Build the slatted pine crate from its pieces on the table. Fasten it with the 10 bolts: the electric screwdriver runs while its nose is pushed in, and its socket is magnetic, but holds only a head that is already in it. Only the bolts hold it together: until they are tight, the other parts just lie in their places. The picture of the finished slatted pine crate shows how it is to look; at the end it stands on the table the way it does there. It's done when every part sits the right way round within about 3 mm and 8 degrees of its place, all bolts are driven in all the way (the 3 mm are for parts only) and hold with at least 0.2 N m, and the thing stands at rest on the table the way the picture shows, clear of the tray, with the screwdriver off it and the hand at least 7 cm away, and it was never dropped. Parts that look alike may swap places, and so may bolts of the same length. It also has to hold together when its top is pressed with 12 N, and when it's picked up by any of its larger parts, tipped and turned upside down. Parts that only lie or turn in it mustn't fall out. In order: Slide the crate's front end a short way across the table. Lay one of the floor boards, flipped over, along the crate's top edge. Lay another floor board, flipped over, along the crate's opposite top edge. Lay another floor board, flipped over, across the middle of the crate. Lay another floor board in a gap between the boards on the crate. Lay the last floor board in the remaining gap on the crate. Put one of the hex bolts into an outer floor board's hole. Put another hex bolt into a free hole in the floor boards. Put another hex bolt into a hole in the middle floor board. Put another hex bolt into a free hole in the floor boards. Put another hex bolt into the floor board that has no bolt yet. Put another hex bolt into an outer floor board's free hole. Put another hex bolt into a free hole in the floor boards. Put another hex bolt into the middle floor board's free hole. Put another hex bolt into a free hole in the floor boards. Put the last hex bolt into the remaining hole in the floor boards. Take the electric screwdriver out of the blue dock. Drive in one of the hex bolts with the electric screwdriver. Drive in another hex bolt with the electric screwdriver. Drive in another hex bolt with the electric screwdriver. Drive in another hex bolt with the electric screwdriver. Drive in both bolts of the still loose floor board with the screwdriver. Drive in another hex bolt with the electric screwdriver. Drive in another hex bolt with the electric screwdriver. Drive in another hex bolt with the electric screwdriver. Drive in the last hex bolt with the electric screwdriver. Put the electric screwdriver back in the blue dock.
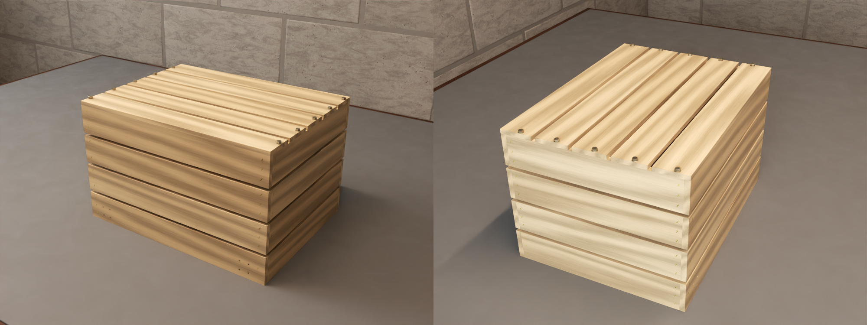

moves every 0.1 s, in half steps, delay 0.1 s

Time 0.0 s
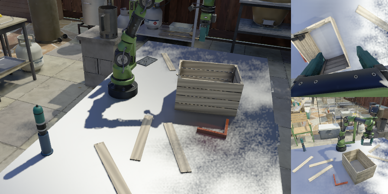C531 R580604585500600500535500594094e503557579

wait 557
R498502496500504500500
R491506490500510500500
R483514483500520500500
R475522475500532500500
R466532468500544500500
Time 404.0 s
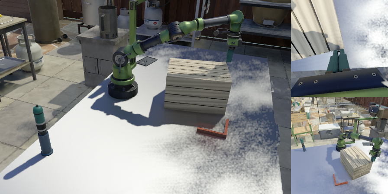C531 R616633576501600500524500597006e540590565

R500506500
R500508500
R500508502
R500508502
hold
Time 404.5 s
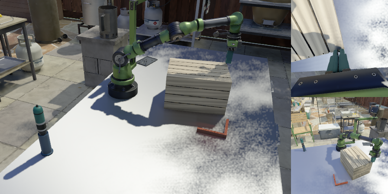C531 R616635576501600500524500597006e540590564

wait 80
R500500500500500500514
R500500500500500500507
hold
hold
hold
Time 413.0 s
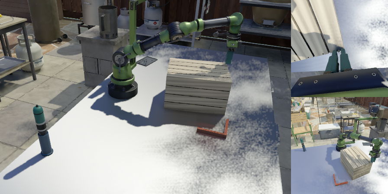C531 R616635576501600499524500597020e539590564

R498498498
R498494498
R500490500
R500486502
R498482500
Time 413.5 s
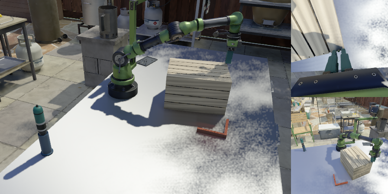C531 R615633576501600500524500597013e539590565

R498476500
R496478504
R497484512500496500500
R495488526500490500500
R494488544500484500500
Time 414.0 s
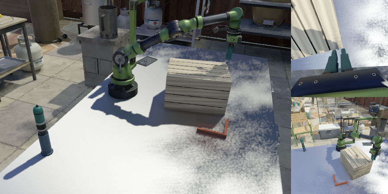C531 R615628578502600500522500598013e539589568

R492496567500478500500
R487506583500472500500
R481514593500468500500e497492516
R477518595500466500500
R475526596500466500500
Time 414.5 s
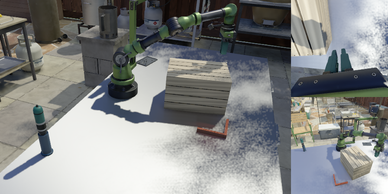C531 R611629599501600500497500600013e538586573

R473528598500466500500
R467528596500466502500
R459526594502464502500
R455524591502464500500
R455524585500466500500e499500518
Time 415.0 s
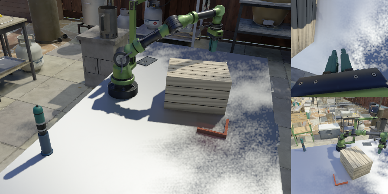C531 R601636624501600500465500594013e537585580

R451524585500466500500
R447528585500466500500
R443530585500464500500
R443532585500464500500e504512530
R438532580500464500500
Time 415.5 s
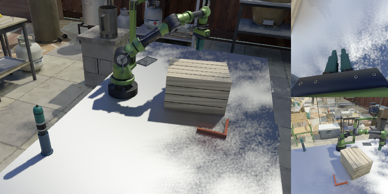C531 R585645649501600500434501575013e537587587

R432530574500464500500
R428528572502464500500
R426526570502464502500
R424526566500464502500e498512534
R419528565500464500500
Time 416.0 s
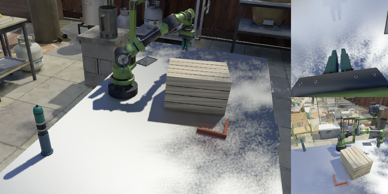C531 R567652667500600500414500551013e536588596

R417530563500464500500
R417534559500464500500
R415536555500464500500e496518538
R411538551500464500500
R408534543500462502500
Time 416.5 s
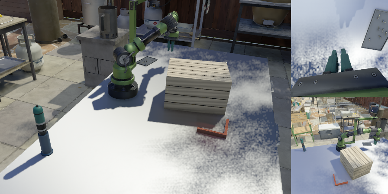C531 R544661682501600500402501519013e534592607

R410530535500462502500
R408528531502464500500e488512533
R406530531500464500500
R411532527500466500500
R423534520500470500500
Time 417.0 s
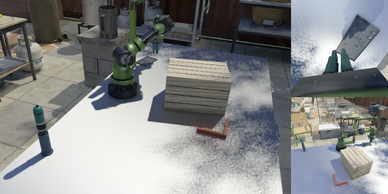C531 R516670692500600500402500482013e530595617

R443536513500478502500
R460534508500486502500e499524520
R480526505502492500500
R494518502
R502510502500500500500
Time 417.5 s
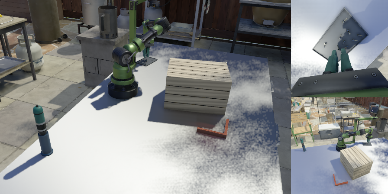C531 R507678694500600500405500470013e529599622

hold
hold
hold
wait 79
R500504500500498500500
R502510502500494500500
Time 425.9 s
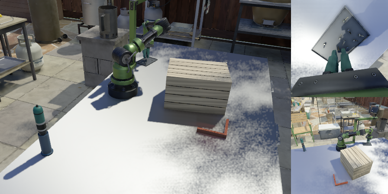C531 R507679694500600500405500469013e529600622

R502516502500494500500
R500518500500496500500
R500516500
R500510500
hold
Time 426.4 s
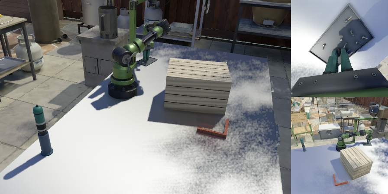C531 R507683694500600500406500466013e529602623

R498502500
R498502500500500500487
hold
hold
hold
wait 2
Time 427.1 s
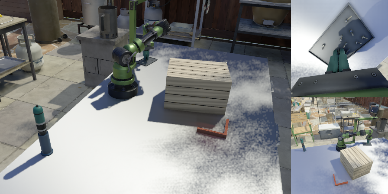C531 R507683694500600500406500466006e529602623

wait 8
R500500500
R500496500
R500490500
R500486500
R500482500
R500476500
R504476500
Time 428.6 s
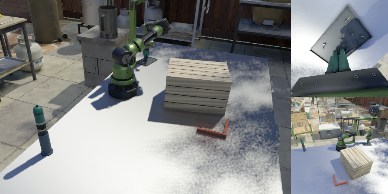C531 R507679694500600500406500466006e528599622

R508480500500502500500
R520478495500510500500
R537474490500516500500e511492479
R561468481500522500500
R577464472500528500500
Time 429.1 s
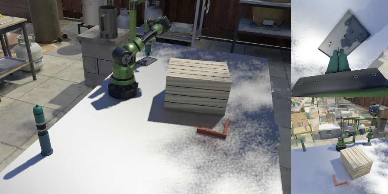C531 R513673693500600500403500474006e530596618

R586464465500534500500
R588466459498536500500e517484453
R588466455498536500500
R585466451500536500500
R585464447500536500500
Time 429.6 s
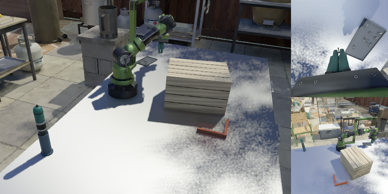C531 R536663683500600500400500506006e535591605

R581462441500534500500e509484449
R581464439500534500500
R583470441500536500500
R581472441498536500500
R573472438498534500500e502492464
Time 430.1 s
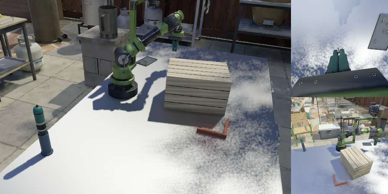C531 R561653666500600500409499542006e536587593

R568470432500534498500
R566466428500534498500
R564464424500536500500
R558468423500536500500
R556468421498534500500e498494464
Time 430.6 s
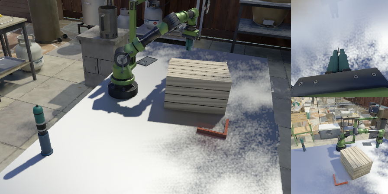C531 R578645648500600501425500567006e535583582

R556468421498534500500
R552470419500534500500
R547472413500534500500
R543472407500534500500
R539470406500534500500
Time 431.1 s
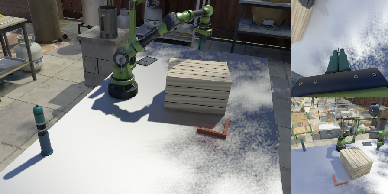C531 R593636624500600501453500588006e534581573

R533470406498534500500
R527470406498534500500e492496468
R523474405500534500500
R521476401500534500500
R517480401498534500500
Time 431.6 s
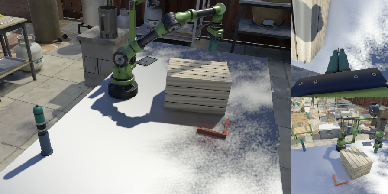C531 R601629600500600501481500598006e532579564

R513486405500536500500
R509500411500534500500
R505516414500530500500
R504524430498522500500e494508462
R501526450500516500500
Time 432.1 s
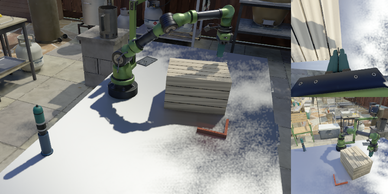C531 R604629574500600500513500599006e529579554

R500522472500510500500
R499518488
R500510498
hold
hold
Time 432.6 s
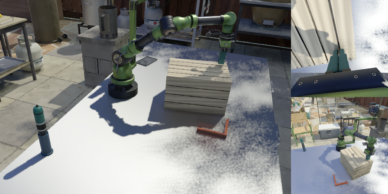C531 R604633570500600500517500599006e529580552

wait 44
R502502500
R504506502
R504510502
R504510500
R502510500
